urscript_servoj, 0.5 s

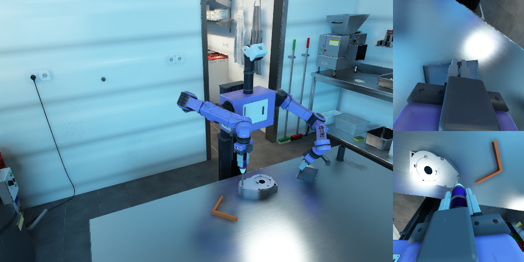R joints 162 56 19 116 -36 -88 43, 438 -328 221, 0 1 -100, 27 -96 0, 35. L joints 56 34 113 89 -45 -130 -65, 435 126 33, -45 -12 -88, -27 96 0, 9. Torso joints 699. Base. Camera 1367 -1051 964, -81 41 -43, 47 88 -5
servoj([2.8258, 0.9848, 0.3238, 2.0238, -0.6309, -1.5441, 0.7533]) # right
rq_move(160) # right
servoj([0.9837, 0.5936, 1.9694, 1.5500, -0.7835, -2.2687, -1.1425]) # left
rq_move(232) # left
set_torso([0.699])
set_base([0.000, 0.000, 0.0000])

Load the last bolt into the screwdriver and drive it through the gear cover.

servoj([2.8193, 0.9881, 0.3158, 2.0334, -0.6465, -1.5295, 0.7534]) # right
rq_move(187) # right
servoj([0.9463, 0.5783, 1.9890, 1.5309, -0.8212, -2.2727, -1.1693]) # left
rq_move(230) # left
set_base([0.000, 0.000, -0.0005])
